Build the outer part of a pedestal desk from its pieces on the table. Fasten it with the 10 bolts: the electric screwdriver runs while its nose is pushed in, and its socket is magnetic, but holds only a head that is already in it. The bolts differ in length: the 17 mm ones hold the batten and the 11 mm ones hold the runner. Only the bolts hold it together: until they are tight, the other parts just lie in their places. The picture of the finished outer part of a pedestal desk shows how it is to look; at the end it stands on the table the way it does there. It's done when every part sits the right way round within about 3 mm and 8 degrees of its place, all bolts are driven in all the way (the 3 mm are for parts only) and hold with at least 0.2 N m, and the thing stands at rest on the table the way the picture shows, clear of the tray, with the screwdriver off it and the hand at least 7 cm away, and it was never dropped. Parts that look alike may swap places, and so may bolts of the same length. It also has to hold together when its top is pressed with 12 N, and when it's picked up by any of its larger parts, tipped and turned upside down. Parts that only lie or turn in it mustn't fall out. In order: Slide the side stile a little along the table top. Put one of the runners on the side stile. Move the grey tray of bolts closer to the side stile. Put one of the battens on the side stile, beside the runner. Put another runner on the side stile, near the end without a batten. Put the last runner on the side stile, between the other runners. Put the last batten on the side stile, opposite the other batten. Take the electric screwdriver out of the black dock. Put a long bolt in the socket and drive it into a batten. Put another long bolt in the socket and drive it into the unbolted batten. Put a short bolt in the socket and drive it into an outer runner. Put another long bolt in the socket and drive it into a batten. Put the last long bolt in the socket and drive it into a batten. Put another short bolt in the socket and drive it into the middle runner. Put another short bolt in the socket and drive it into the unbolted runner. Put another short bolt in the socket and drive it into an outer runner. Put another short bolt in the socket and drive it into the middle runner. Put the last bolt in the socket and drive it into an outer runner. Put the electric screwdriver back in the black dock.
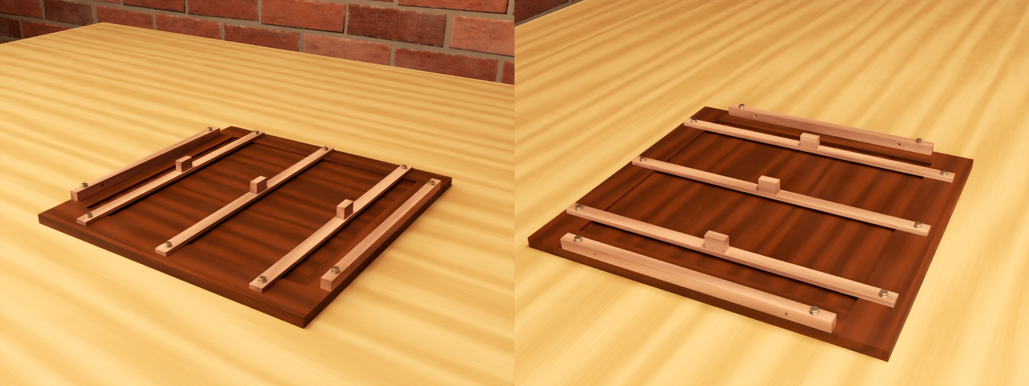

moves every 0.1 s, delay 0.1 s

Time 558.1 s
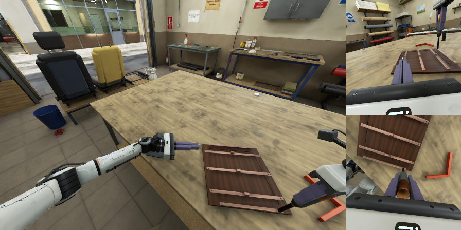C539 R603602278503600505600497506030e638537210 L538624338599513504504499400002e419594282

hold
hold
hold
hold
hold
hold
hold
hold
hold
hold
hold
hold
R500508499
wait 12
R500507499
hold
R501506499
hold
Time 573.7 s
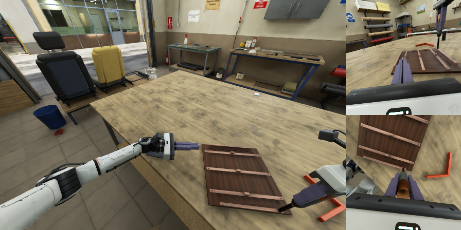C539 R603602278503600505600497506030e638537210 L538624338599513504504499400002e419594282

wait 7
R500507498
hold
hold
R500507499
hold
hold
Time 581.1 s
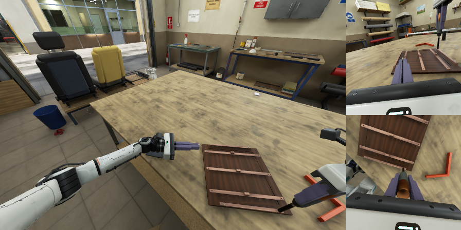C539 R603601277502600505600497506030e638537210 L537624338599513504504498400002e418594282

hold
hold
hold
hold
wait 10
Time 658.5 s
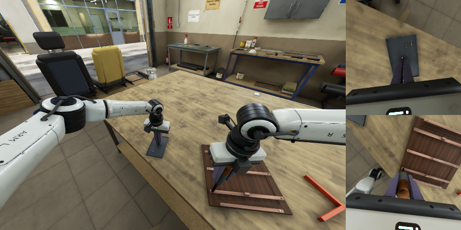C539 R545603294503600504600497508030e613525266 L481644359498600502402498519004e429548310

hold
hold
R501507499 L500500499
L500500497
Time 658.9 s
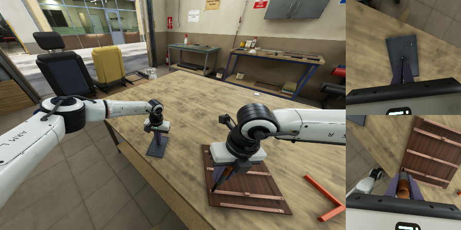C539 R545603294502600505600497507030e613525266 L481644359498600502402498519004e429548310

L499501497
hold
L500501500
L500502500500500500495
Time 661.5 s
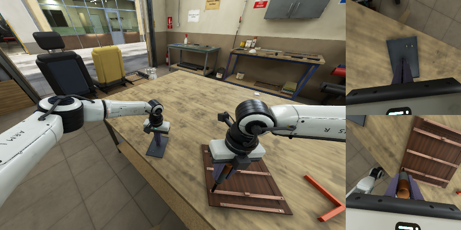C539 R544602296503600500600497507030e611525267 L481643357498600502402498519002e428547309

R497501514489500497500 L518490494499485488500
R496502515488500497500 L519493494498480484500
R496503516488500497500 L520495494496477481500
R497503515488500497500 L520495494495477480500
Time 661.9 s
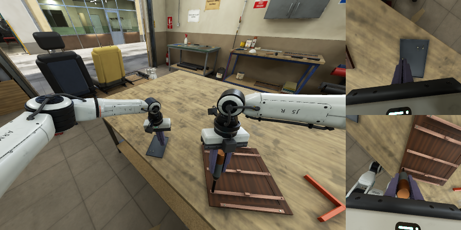C539 R543603302507598482600494508030e602527275 L488639354514599502401514498002e422546308

R497504514489500497500 L521495493493477480500
R497504512491500498500 L522495493492478480500e480510490
R497503509493500498500 L523495493490479479500
R498499505495500499500 L524494492488480479500
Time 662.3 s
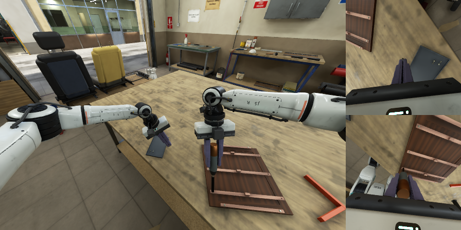C539 R542605309512593464599491509030e589532282 L498637351542591503417540462002e412551304

R499496502 L524494492487481480500
R500492501 L523494492486482480500
R500488501500500500500 L522494491484482480500
R500485502 L521493492483484480500
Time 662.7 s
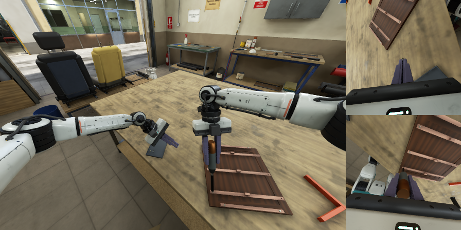C539 R541604310512591460599491510030e585533284 L509635347567574503448551431002e406559299

R499482506501500500500 L522493492482486479500
R497477515505500501500 L522493492481487479500
R495472524510500502500 L522492492481488479500
R493470531515500503500 L522491492480490479500
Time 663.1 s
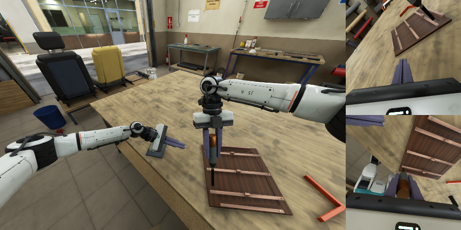C539 R540596314512592463599491509030e584528283 L520632343586550503481539410002e406572293

R491470536518500504500 L521491493479492480500
R491470538518500504500 L520491492478494480500
R492472537516500504500 L519493494480495482500
R492479533514500503500 L516495496489497489500
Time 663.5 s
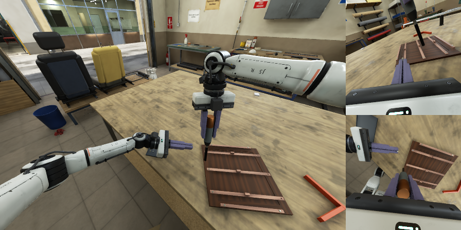C539 R537582328506599487600495507030e584520282 L530627339597522503501510400002e411586286

R494487526511500502500 L513496498497499496500
R497497514506500501500 L510496500
R499504504 L507498500
L503499500
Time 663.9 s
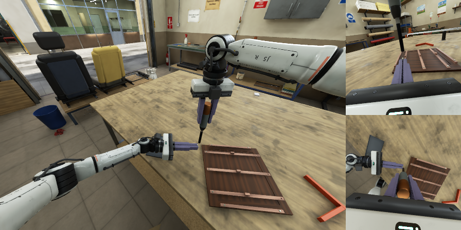C539 R534577339503600503600497507030e583517282 L536625338599512504504499400002e416590285

hold
hold
hold
hold
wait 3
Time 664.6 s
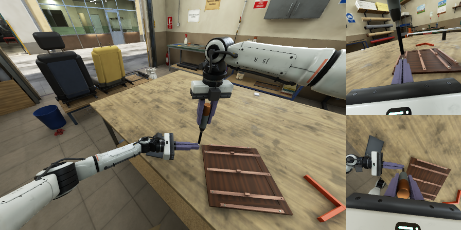C539 R534578339503600503600497507030e583517282 L537624338599513504504499400002e417590285

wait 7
L500499499
L499498498
L499496497
L500495498
L500495499
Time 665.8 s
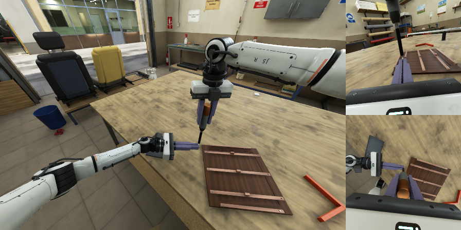C539 R534578339503600503600497507030e583517282 L537623337599513504504499400002e416590285

L500494500
L500495500
L500497500
L500497500
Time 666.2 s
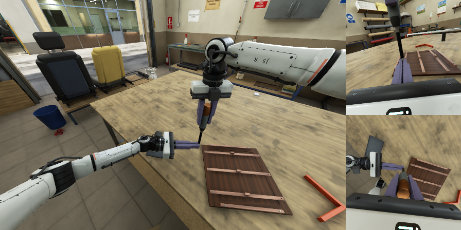C539 R534578339503600503600497507030e583517282 L537621337599513504504499400002e415589285

L500496500
L500496500
L500496500e498497503
Re501497499 L501496500
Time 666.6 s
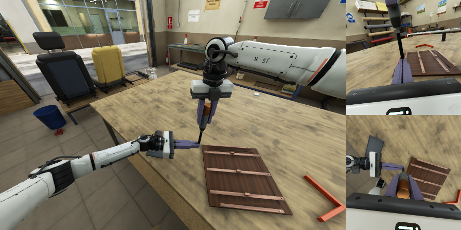C539 R534577339503600503600497507030e583517282 L537620337599513504504499400002e414588286

L501495500
hold
hold
L501496500500500497500
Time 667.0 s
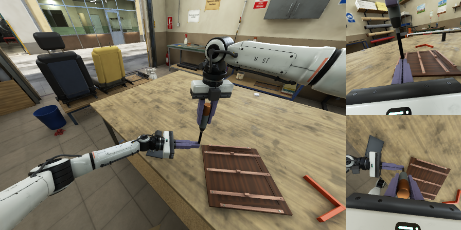C539 R534577339503600503600497507030e583517282 L537620337599514504504499400002e414587286

L501495500500500495500
L501495500500500494500
L500496500500500494500
L501499499500500495500
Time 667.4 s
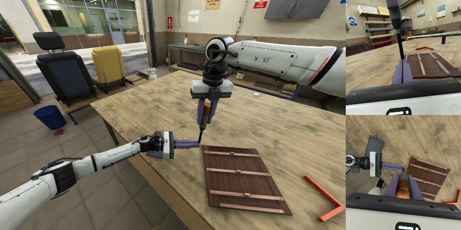C539 R534577339503600503600497507030e583517281 L537619337600508504504499400002e415590285

L501500500
L501502499
L500503500
hold
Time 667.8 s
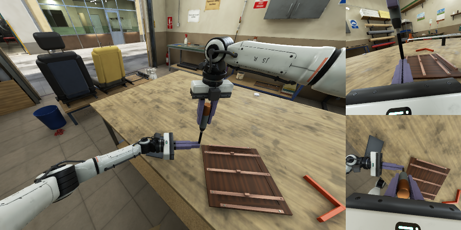C539 R534577339503600503600497507030e583517282 L538620337600505504504499400002e417592284

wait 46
L500500500500500500515
L500500500500500500508
hold
hold
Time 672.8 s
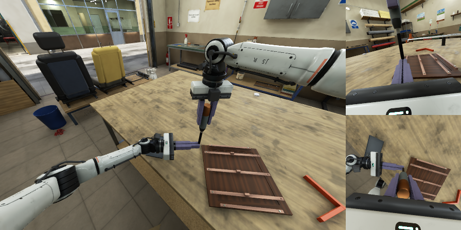C539 R534578339503600503600497507030e583517282 L538620337600505504504499400002e417592283

hold
hold
L498501499
L491502499
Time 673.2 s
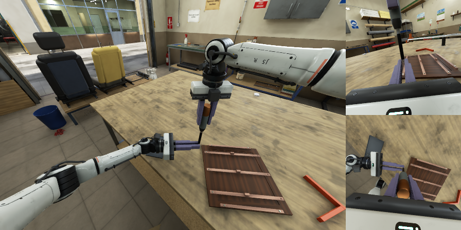C539 R534578339503600503600497507030e583517282 L538620337600505504504499400009e417592283

L485502499
L483503499
R504499500 L484503499502500501500
R514501499 L487504501507501505500
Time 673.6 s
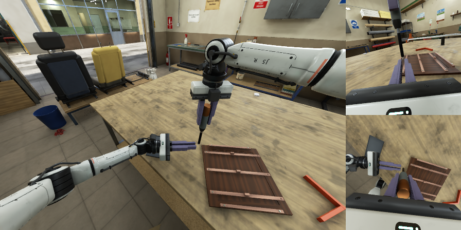C539 R534578339503600503600497507030e583517282 L532621337600505504504499400009e414592282

R526503498 L488504503512502511500
R538505498 L486506504517503516500
R544507498 L482507504521504519500
R546507498 L480507505522506520500
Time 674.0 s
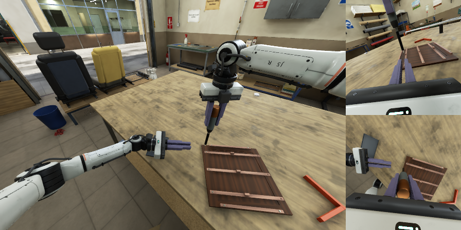C539 R545580338503600504600497507030e591518279 L526624338598519504500517401009e407586284

R546507499 L479506505521508520500
R546507498 L479506505520510520500
R546507497 L479507505520511520500
R547507498 L479507504519512521500
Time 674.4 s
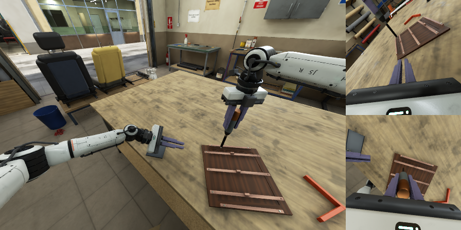C539 R566583338503600503600497507030e604521272 L515627341588547504480545413009e400572289

R546507499 L478506503518514521500e498469514
R545507499e515504486 L477505503516515520500
R546508499 L477506504515516520500
R546506500 L478506504514518520500
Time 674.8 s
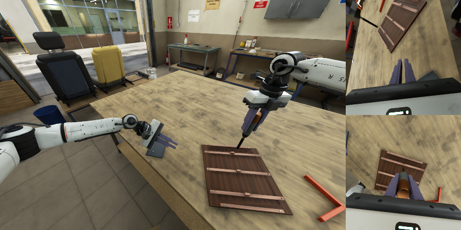C539 R587586337503600503600497507030e612523266 L505629343570571504448556435009e399559294

R546506500 L479505504513519520500
R546506499 L477505504511520520500
R543507498 L476504504510521520500
R533508498 L476504505509522520500
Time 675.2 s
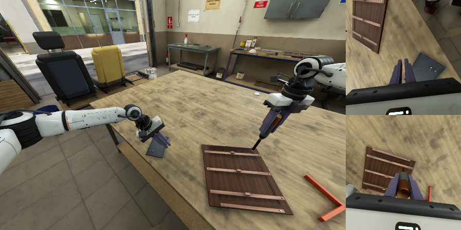C539 R607589337502600503600497507030e617526262 L494631346547588503418545466009e403552299

R522509498 L476504505507522520500e517484511
R511509499 L475503504505522519500
R503508500 L476502504504522519500
R499506500 L478505504502522519500
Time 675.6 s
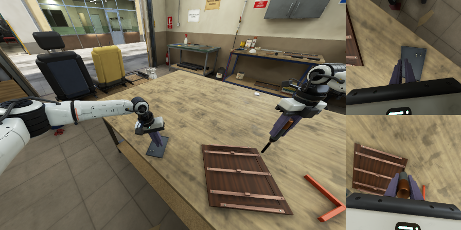C539 R618594336503600503600497507030e619528260 L483633348520598503402520501009e409546303

R499504500 L482508503501518515500
R500502500 L490513501500510508500
L496514501
L500509500
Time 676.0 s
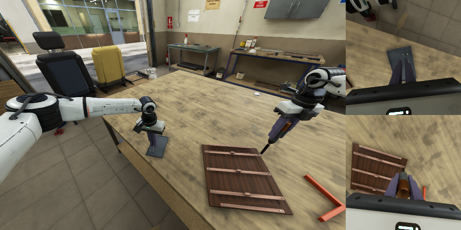C539 R618596336503600503600497507030e619529261 L475636350499600502404498527009e416544306

hold
hold
hold
hold
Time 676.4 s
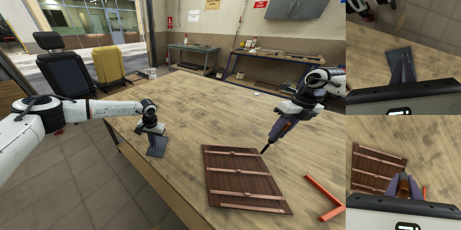C539 R618596336503600504600497507030e619529261 L475639350499600502404498527009e417546307

hold
hold
hold
hold
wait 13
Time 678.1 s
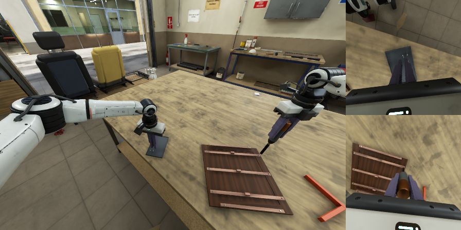C539 R618596336503600504600497507030e619529261 L475639350499600502404498527009e417546306

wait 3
R499501501
R499502502
R499502502
R499502502
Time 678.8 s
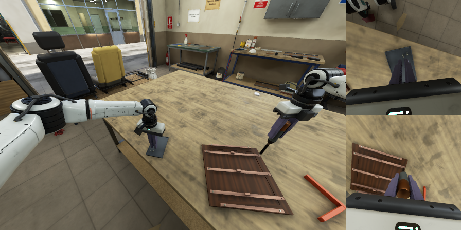C539 R618597337503600503600497507030e618530261 L475639350499600502404498527009e417546307

R499502501
R500502500
R500502499
R500501499 L499502499
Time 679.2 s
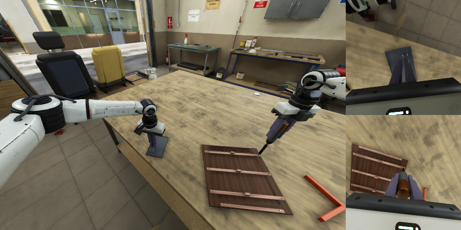C539 R618598337503600504600497507030e618530262 L475639350499600502404498527009e417546306

R500501500 L499507498500502500500
R500502500 L499510498
R499502500 L499509499
R500502499 L500507499
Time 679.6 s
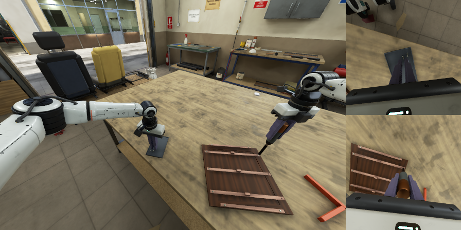C539 R618600337503600504600497507030e618531261 L475641349499600502404498529009e417547306

R500502499 L500506499500501500500
R500502500 L500504500
hold
hold
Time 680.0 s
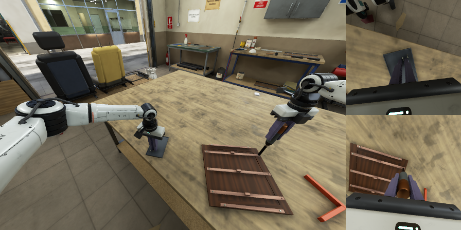C539 R618601337503600504600497507030e618531261 L475644349499600502405498530009e417548306

L500500500500500500503
L500500500500500500503
L500500500500500500503
L500500500500500500497
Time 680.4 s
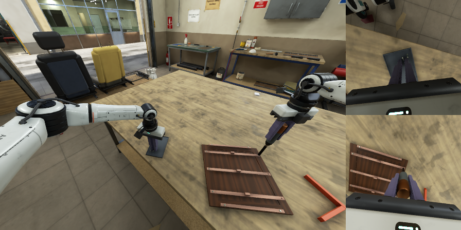C539 R618601337503600503600497507030e618531262 L475644349499600502405498530012e417548306

hold
hold
hold
hold
hold
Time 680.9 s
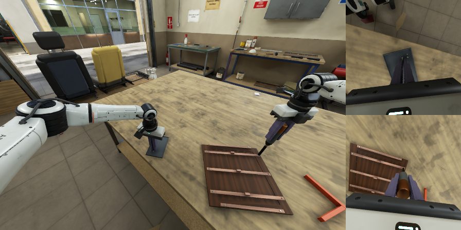C539 R618601337503600503600497507030e618531262 L475644349499600502405498530005e417548306

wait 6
R500502500 L500500499
R500504499 L499500498
R500506498 L499500497
R500507498 L499500497
hold
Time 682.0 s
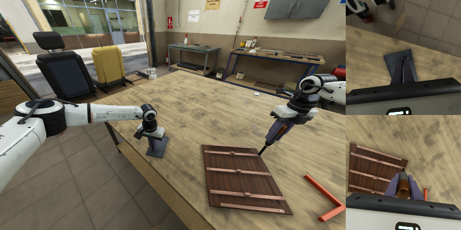C539 R618601337503600504600496507030e619532261 L475644348499600502405498530005e417548306

R499506499 L500501500
R498506498 L500502500500500500495
R499506498
R500506498
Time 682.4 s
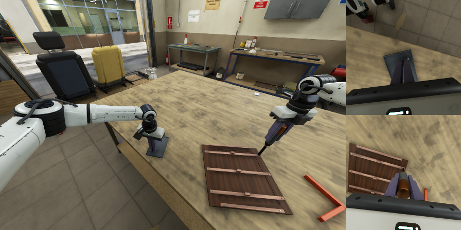C539 R617602337504600505600496507030e619532261 L475644348499600502405498530005e417548306

R501507498
hold
R501506498
R501506499
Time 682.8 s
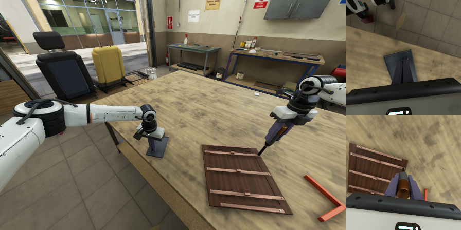C539 R618602337503600505600496507030e619532261 L475644348499600502405498530002e416548306

hold
hold
R500506499
R500506498
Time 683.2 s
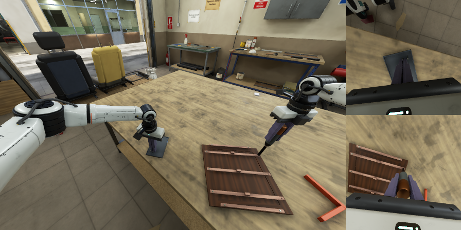C539 R618602337503600505600497507030e619532261 L475644348499600502405498530002e416548306

hold
L502497500
R500507498 L505491499
L511487499500496498500
